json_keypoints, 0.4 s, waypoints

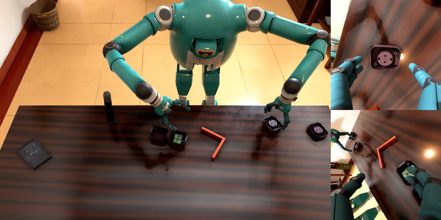R 551 -147 912, 5 69 -72, 60 -60 -53, 94, tips 0 -56 145, 12 55 147, -12 55 147. L 478 343 823, 0 0 -100, 89 45 0, 103, tips 0 61 146, 12 -59 147, -12 -60 147. Base. Camera 1345 -216 1935, -64 0 -77, -1 100 1
{"right": {"points": [544.9, -229.7, 998.6, 516.8, -112.6, 942.6, 585.1, -180.4, 882.0], "thumb": [0.0, -55.8, 145.4], "index": [11.5, 55.0, 146.6], "middle": [-11.5, 55.0, 146.6]}, "left": {"points": [478.1, 343.5, 943.2, 532.7, 370.7, 822.9, 422.6, 315.7, 823.5], "thumb": [0.0, 60.7, 145.8], "index": [11.5, -59.4, 146.9], "middle": [-11.5, -59.7, 147.0]}, "base": [0.0, 0.0, 0.000]}

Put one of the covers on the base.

{"right": {"points": [544.8, -229.6, 999.0, 516.4, -112.3, 943.3, 585.3, -180.7, 882.1], "thumb": [0.0, -56.3, 145.4], "index": [11.5, 55.7, 146.5], "middle": [-11.5, 55.6, 146.5]}, "left": {"points": [476.0, 343.5, 931.4, 530.4, 370.6, 811.1, 420.8, 315.8, 811.7], "thumb": [0.0, 59.7, 145.8], "index": [11.5, -60.0, 146.8], "middle": [-11.5, -58.7, 147.0]}, "base": [-0.1, 0.4, 0.000]}
